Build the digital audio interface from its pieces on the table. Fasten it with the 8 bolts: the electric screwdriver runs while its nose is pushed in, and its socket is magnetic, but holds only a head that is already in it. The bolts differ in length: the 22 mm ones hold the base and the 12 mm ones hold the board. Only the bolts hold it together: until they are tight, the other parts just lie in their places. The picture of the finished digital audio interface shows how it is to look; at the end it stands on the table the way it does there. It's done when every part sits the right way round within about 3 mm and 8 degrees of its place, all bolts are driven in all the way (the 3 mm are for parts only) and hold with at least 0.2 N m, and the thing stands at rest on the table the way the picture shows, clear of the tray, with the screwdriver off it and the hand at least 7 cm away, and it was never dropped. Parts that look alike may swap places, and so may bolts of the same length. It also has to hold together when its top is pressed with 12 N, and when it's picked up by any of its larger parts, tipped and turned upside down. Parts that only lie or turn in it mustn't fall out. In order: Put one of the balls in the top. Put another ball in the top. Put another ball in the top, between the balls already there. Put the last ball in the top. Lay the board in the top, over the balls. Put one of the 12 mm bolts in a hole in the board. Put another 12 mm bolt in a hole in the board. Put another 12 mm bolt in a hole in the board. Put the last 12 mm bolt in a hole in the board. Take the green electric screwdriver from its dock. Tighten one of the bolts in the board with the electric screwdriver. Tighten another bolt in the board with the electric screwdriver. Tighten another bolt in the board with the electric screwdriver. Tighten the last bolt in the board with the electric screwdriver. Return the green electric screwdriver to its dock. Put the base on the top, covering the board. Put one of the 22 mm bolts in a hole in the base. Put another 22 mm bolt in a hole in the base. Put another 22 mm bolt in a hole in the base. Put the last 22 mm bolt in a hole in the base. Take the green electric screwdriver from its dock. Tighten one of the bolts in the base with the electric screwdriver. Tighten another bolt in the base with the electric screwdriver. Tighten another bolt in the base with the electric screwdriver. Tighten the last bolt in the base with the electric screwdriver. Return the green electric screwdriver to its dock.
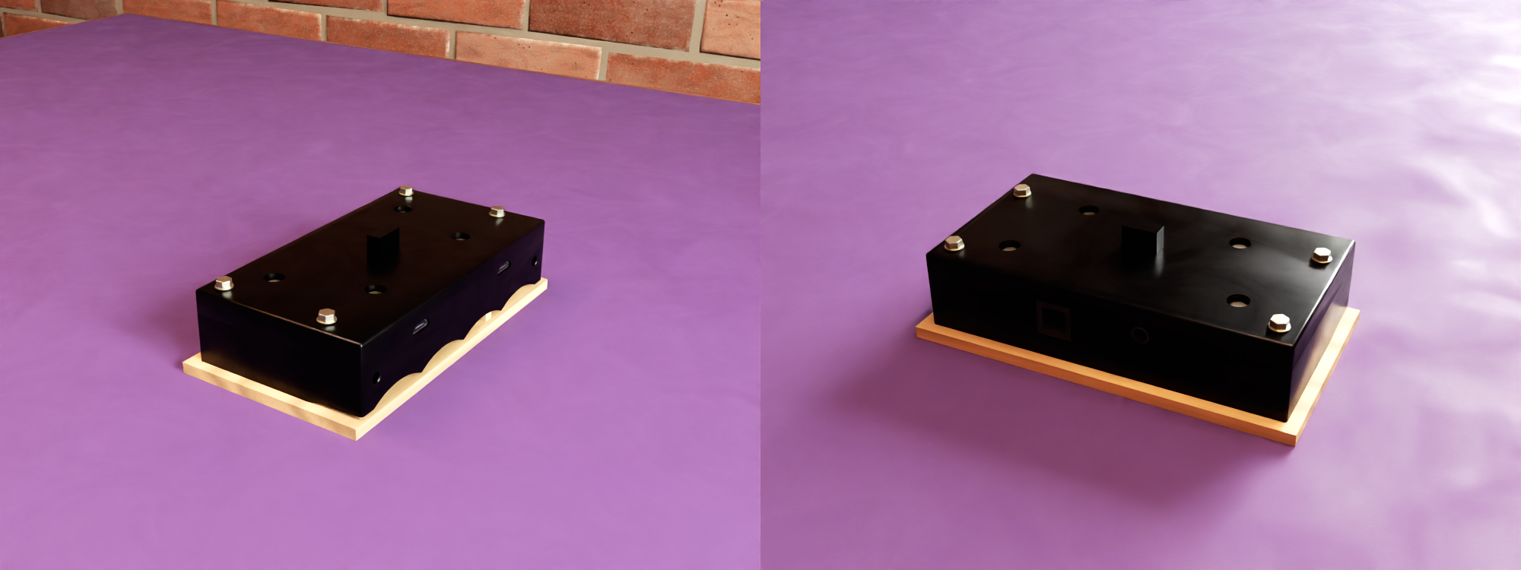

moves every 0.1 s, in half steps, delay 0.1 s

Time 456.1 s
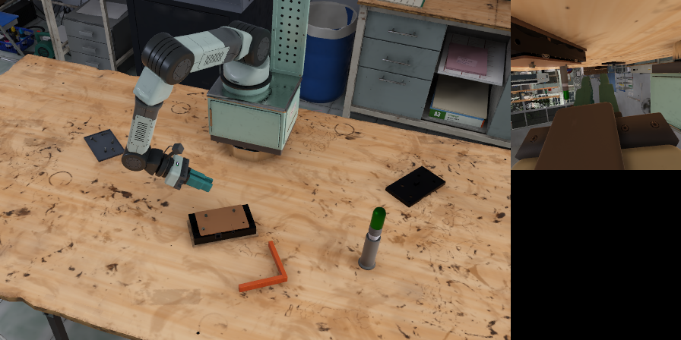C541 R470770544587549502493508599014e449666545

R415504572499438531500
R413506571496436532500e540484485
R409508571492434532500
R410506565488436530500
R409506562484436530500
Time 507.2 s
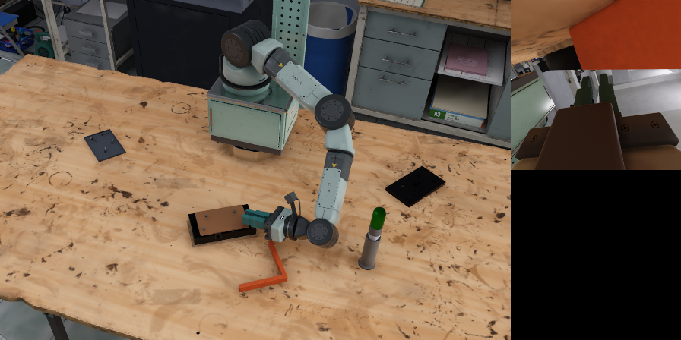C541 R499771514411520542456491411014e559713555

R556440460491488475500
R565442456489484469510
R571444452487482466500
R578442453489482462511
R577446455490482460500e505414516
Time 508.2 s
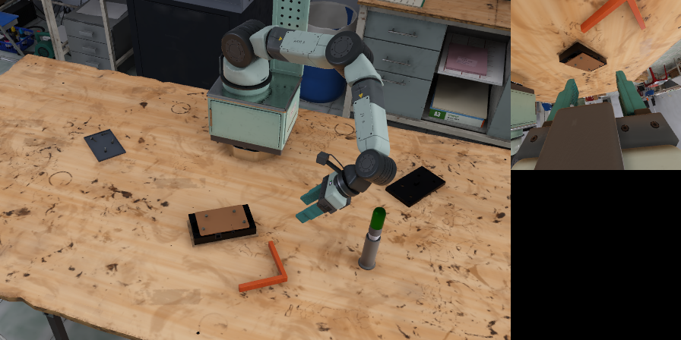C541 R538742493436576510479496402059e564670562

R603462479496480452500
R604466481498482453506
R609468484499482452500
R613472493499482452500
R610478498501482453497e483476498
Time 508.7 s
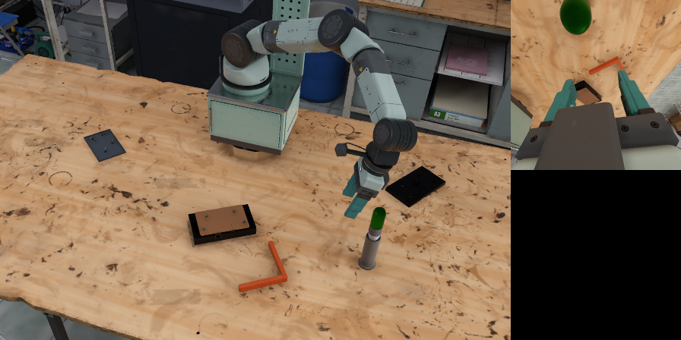C541 R566732488473596500496499400065e558655563

R599488502503484456500
R565508501502490471500
R531520501501494485500
R511518501
hold
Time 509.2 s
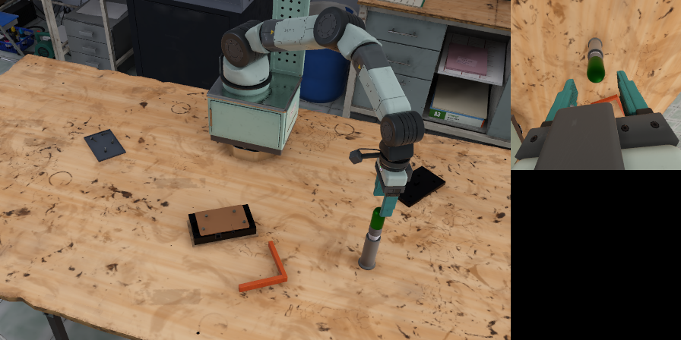C541 R584732488500600500506500400062e555652562

hold
R500502500
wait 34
R500508500
R497520501
R496540500
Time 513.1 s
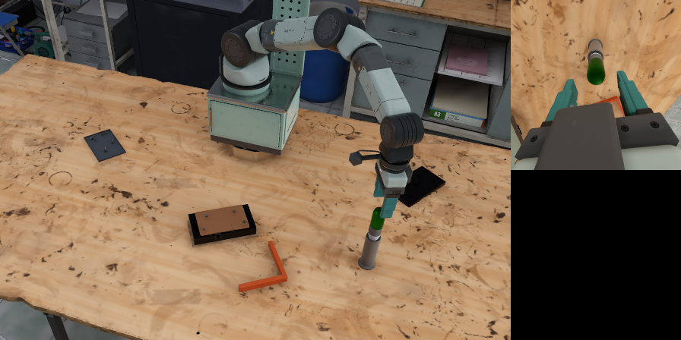C541 R584733488500600500506500400062e555653561

R494554499
R496564500
R500568500
R503560499
R501544498e509526496
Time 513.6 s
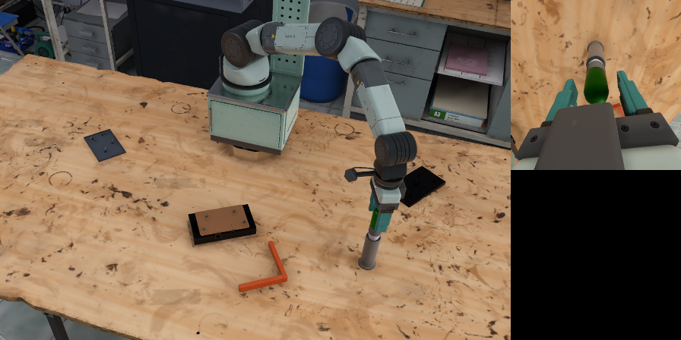C541 R583747488500600500506500400062e556659559

R500526500
R500512500
hold
R500500500500500500460
R500500500500500500460
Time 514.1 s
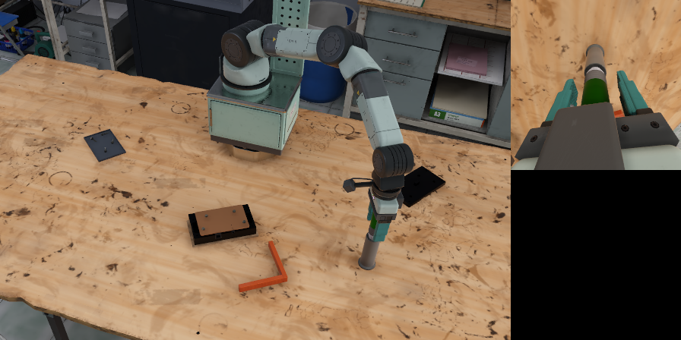C541 R584754488500600500506500400062e557663558

R500498500500500500460
R500498500500500500460
R500500500500500500460
R499500497500500500467
hold
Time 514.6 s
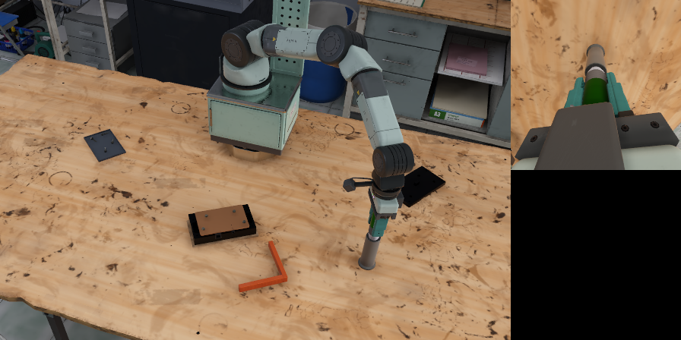C541 R584754488500600500506500400033e557662558

hold
hold
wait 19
R498490499
R498476499
R500450500
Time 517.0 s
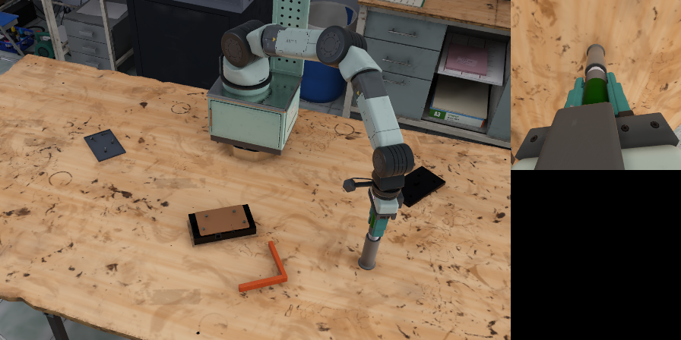C541 R583753488500600501506501400033e557662558

R502426501
R501414498
R501414498
R493418501e491466516
R482424504
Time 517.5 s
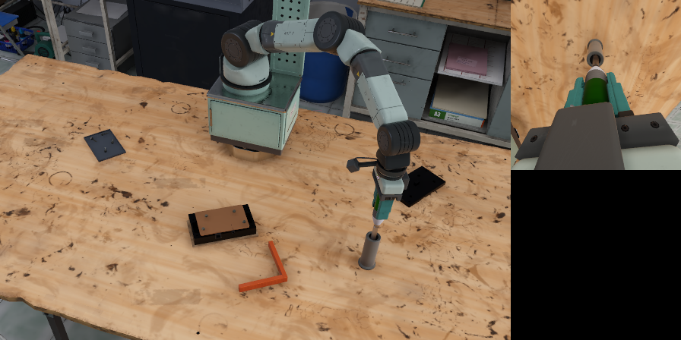C541 R583736488500600500506500400033e555654561

R451448514
R419474524
R403494532
R399500534
R400502532e466450525
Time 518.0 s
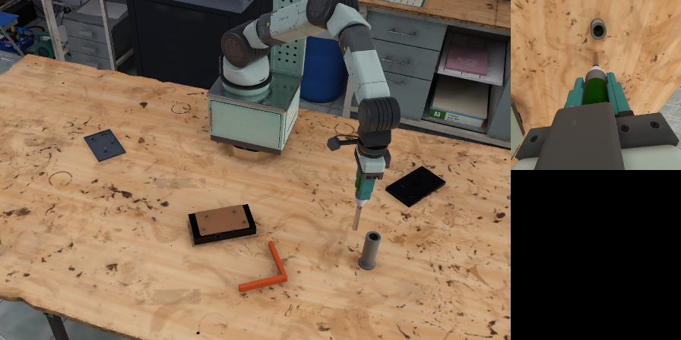C541 R568725493500600500506500400033e548639567

R401504531
R400508532
R398510533
R398512533e460468510
R400514532
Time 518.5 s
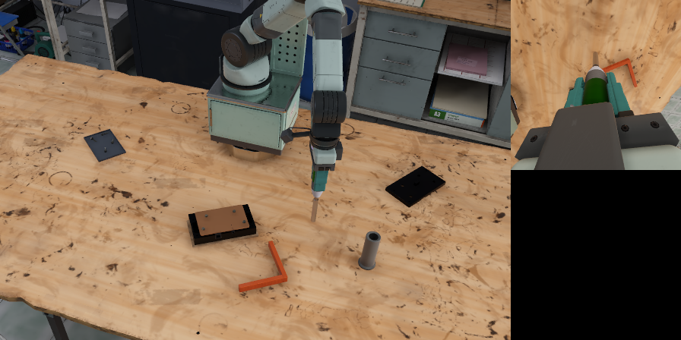C541 R542727501500600500506500400033e538627571

R400520532
R399524534e459482496
R404526534
R406526535
R418526528
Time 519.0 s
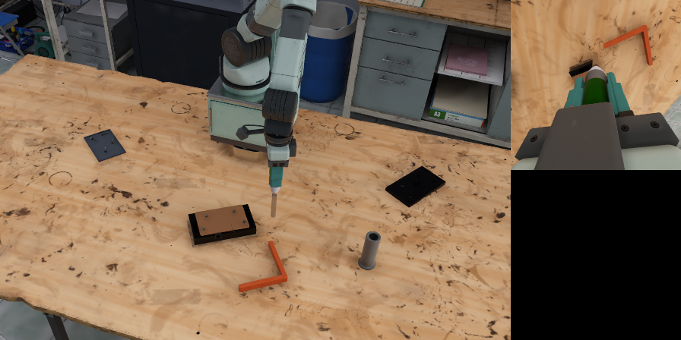C541 R518732509500600500506500400033e527622571

R434524521e474500486
R459524512
R481524506
R495518502
hold
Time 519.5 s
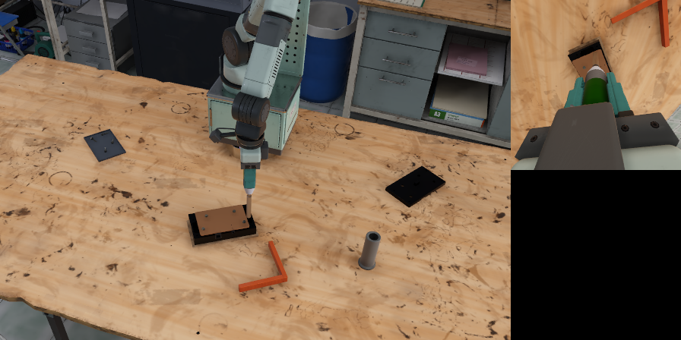C541 R501740515500600500506500400033e520622567

hold
hold
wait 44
R502498496502500501500
R506498489506500506500
R509500480513500514500
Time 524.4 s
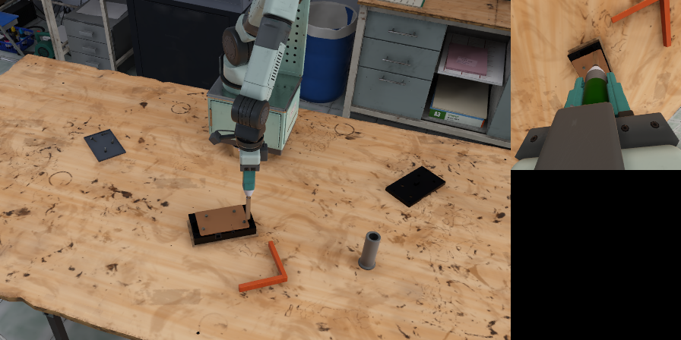C541 R501741514500600501506501400033e521623566

R511504472519500519500
R511508476517500519500
R505512487509500512500
R500510496504500505500
R500504500502500501500
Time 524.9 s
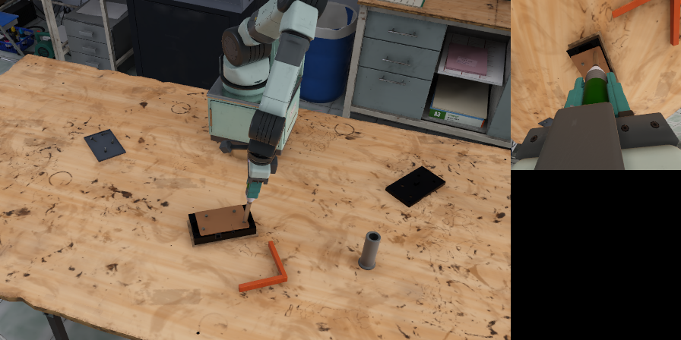C541 R503743509486598513505514401033e531632560

R500500500
hold
hold
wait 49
R500502500
R500504500
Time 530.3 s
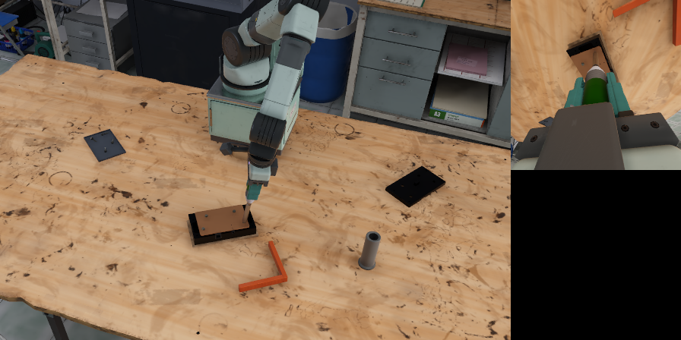C541 R503743509486598514505515401033e531633560

R499506502
R499508502
R499508502
R499508502
hold
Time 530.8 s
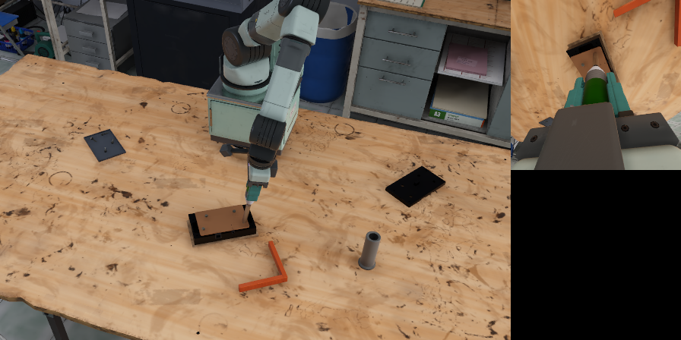C541 R503745509486598515505515401033e531634559

hold
R498504499
hold
hold
R501506503
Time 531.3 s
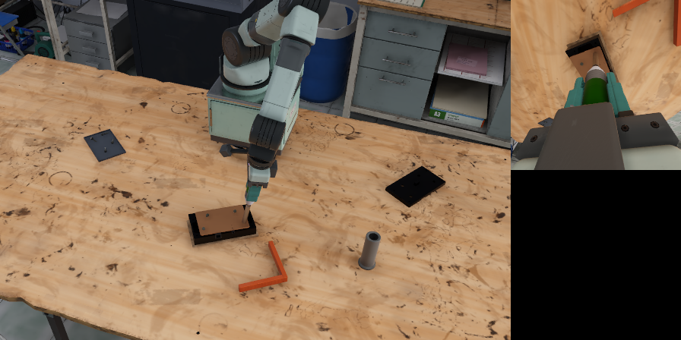C541 R503745509486598514505515401033e531634559

hold
hold
R500502500e440478493
hold
hold
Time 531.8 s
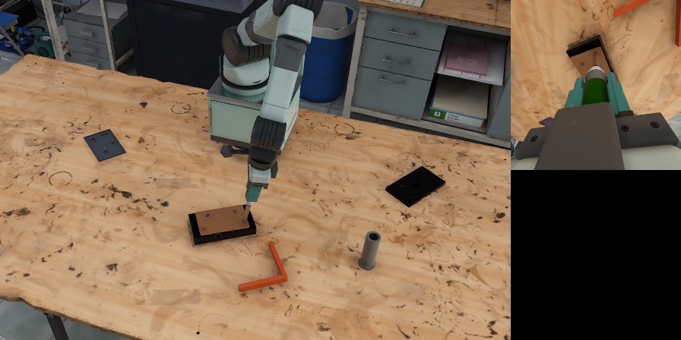C541 R503745509485598515505515401033e527632558

R500504500
hold
hold
hold
hold
